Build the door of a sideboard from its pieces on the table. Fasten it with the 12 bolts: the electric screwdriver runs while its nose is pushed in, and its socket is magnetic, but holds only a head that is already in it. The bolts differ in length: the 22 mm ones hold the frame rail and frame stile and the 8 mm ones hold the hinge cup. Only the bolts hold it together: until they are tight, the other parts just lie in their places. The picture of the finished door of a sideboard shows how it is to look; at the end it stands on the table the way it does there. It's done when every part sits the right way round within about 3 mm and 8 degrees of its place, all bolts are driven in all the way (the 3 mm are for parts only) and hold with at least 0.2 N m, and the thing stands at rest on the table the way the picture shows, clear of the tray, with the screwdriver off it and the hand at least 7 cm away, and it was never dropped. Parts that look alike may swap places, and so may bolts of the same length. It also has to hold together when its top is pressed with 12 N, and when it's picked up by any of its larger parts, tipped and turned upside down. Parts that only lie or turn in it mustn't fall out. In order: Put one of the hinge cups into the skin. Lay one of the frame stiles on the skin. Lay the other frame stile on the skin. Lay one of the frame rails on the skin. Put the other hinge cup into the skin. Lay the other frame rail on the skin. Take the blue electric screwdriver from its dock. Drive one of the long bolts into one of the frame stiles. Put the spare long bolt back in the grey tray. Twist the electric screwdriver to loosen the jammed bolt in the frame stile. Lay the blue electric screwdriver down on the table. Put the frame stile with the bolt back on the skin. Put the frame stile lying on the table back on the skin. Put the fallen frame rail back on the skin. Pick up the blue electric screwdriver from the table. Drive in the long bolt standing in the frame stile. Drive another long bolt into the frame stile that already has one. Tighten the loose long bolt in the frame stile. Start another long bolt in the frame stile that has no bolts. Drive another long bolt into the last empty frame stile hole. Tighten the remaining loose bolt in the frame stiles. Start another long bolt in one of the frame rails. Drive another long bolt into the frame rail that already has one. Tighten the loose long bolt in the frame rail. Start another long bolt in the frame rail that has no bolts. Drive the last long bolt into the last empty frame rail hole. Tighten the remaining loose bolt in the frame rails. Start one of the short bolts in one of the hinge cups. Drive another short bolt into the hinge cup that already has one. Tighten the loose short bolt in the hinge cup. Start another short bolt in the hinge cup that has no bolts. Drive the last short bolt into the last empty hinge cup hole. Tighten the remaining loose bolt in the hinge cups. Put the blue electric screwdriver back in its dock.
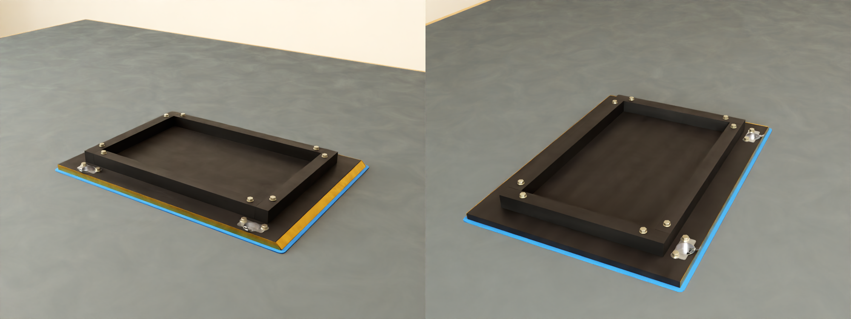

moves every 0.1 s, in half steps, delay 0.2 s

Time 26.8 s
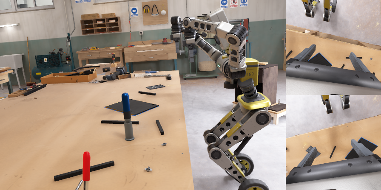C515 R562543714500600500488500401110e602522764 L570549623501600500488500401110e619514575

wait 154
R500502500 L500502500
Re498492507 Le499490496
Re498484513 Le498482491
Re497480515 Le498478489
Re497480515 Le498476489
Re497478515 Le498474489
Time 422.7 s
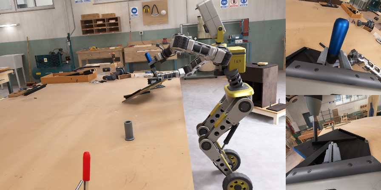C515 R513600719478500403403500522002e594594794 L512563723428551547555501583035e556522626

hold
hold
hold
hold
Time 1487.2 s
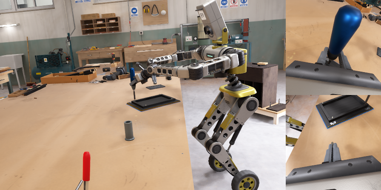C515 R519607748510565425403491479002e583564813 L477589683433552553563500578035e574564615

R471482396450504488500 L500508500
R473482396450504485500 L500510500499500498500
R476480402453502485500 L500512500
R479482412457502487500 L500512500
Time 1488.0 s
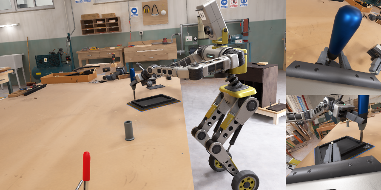C515 R509600709513503401401500487002e568585792 L477590683433552553563500578035e574564615

hold
L500512500
hold
hold
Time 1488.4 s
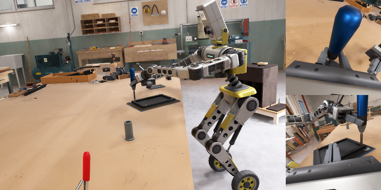C515 R509599707513500401401500487002e567587790 L477590683433552554563500578035e574565615

hold
hold
L500514500
hold
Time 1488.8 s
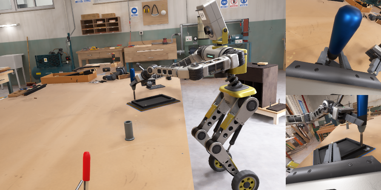C515 R509599707513500401401500487002e567587790 L477590683433552553563501578035e574565615

hold
L499512498497500497500
hold
L500512500
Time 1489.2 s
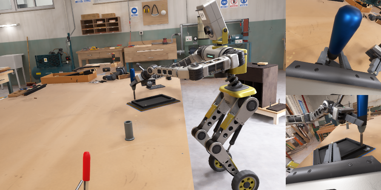C515 R509599707513500401401500487002e567587790 L477591684433552554563500578035e574565615

hold
hold
hold
hold
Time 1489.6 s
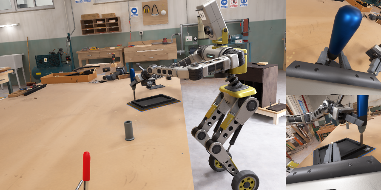C515 R509599707513500401401500487002e567587790 L477591684433552553563500578035e574565615

L502514499
hold
hold
hold
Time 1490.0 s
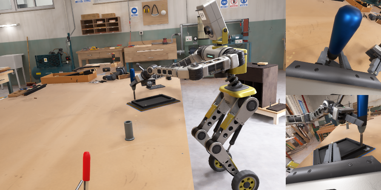C515 R509599707513500401401500487002e567587790 L477591684433552553563500578035e574565615

hold
hold
hold
L500514500
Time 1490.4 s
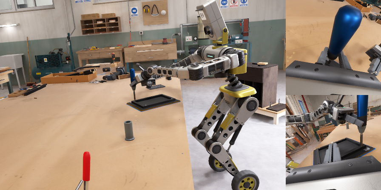C515 R509599707513500401401500487002e567587790 L477591684433552553563500578035e574565615

hold
hold
hold
L500514500
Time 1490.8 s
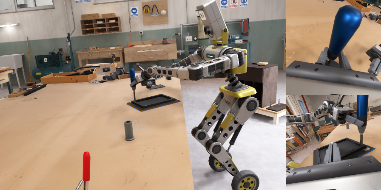C515 R509599707513500401401500487002e567587790 L477591684433552553563500578035e574565615

hold
hold
hold
hold
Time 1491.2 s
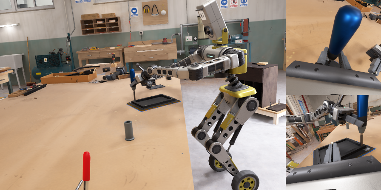C515 R509599707513500401401500487002e567587790 L477591684433552553563500578034e574565615

hold
hold
L502514499
hold
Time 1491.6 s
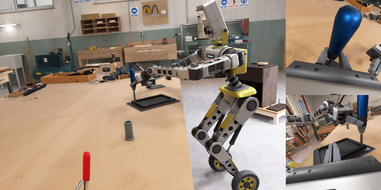C515 R509599707513500401401500487002e567587790 L477591684433552553563500578035e574565615

hold
L499514498
hold
hold
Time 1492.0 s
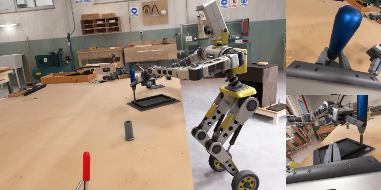C515 R509599707513500401401500487002e567587790 L477591684433552553563500578035e574565615

hold
hold
L500514500
hold
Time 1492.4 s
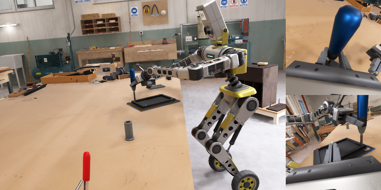C515 R509599707513500401401500487002e567587790 L477592684434552553563500578035e574565615

hold
L500514500
hold
hold
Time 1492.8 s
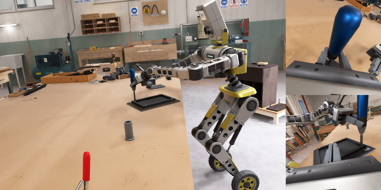C515 R509599707513500401401500487002e567587790 L477592684434552553563500578035e574565615

hold
hold
hold
hold
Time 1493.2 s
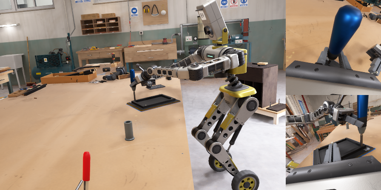C515 R509599707513500401401500487002e567587790 L477592684434552553563500578035e574565615

hold
hold
hold
hold
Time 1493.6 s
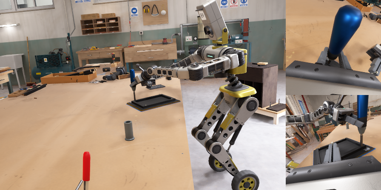C515 R509599707513500401401500487002e567587790 L477592684434552553563500578035e574565615

hold
hold
hold
hold
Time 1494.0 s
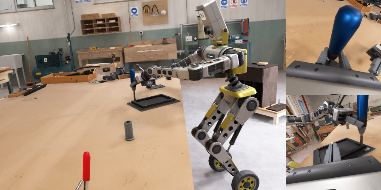C515 R509599707513500401401500487002e567587790 L477592684434552553563500578035e574565615

hold
hold
hold
hold
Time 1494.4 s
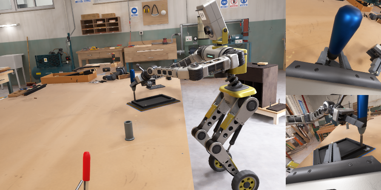C515 R509599707513500401401500487002e567587790 L477592684433552553563500578035e574565615

hold
L499514498
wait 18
L499510498
L499504498
L500496500
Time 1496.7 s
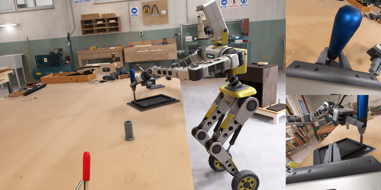C515 R509599707513500401401500487002e567587790 L477592684434552553563500578035e574565615

L500490500
L500490500
L499486498
hold
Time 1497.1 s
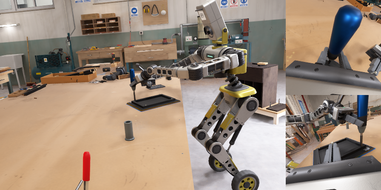C515 R508599707513500401401500487002e567587790 L477591684434553553563500578035e573565615

hold
L502488499
hold
hold
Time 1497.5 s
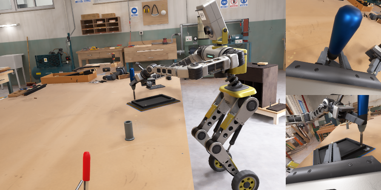C515 R508599707513500401401500487002e567587790 L476590683434553553563500578035e573564615

L500498500
hold
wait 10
L500488500
L503478500
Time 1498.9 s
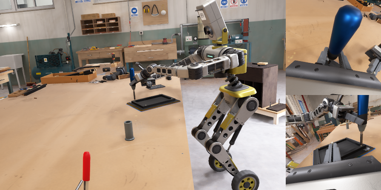C515 R508599707513500401401500487002e567587790 L476590683434553553563500578035e573564615

L515468508500504500500
L530464519500508500500
L553468531500514500500
L575478538500518500500
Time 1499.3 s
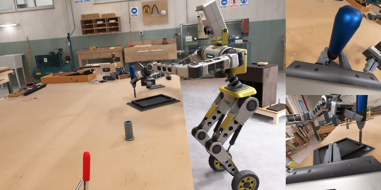C515 R508599707513500401401500487002e567587790 L478585685435554554564500577035e573562615

L592488545502522499500
L597494551502526499500
L598496555502528499500
L597496554503526500500
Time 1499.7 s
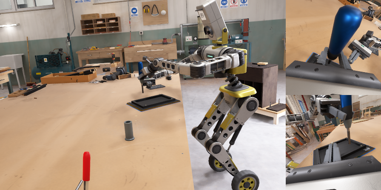C515 R508599707513500401401500487002e567587790 L495581693443554562574500567035e576560609

L593498552501524502500
L586506547501522502500e506504492
L567514537503518500500
L544522523503512500500
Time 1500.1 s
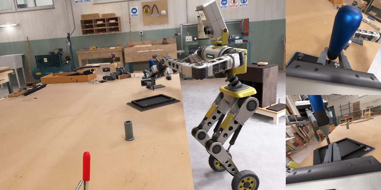C515 R508599707513500401401500487002e567587790 L514581704455553572585500553035e578562605

L523524512
L510516505
L503508500
hold
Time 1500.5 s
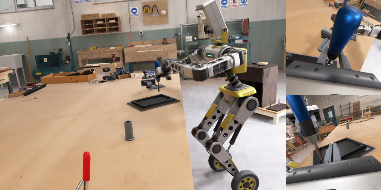C515 R508600707513500401401500487002e567586790 L522585709460552576589500546035e579564604

hold
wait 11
L500500500
L500504500
L502508499
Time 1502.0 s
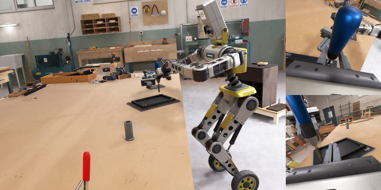C515 R508599707513500401401500487002e567586790 L523586709461552576589500546035e579565604

L502510499
L502508499
L500504500
hold
